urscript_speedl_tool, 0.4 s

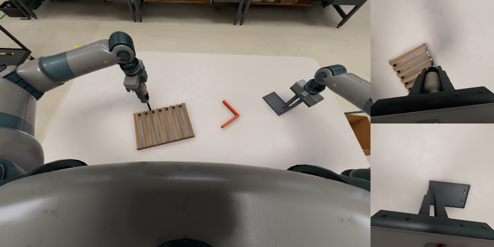R 583 671 406, 1 100 0, -43 0 90, 11. L -201 546 396, -1 100 0, 5 0 100, 36. Base. Camera 709, 0 91 42, 100 0 0

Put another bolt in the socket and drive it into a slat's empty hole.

speedl(in_tool([0.000, 0.000, 0.000, 0.00, 0.00, 0.00]), a=5) # right
rq_move(234) # right
speedl(in_tool([0.000, -0.001, 0.000, 0.00, 0.00, 0.00]), a=5) # left
rq_move(254) # left
set_base([0.000, 0.000, 0.000])
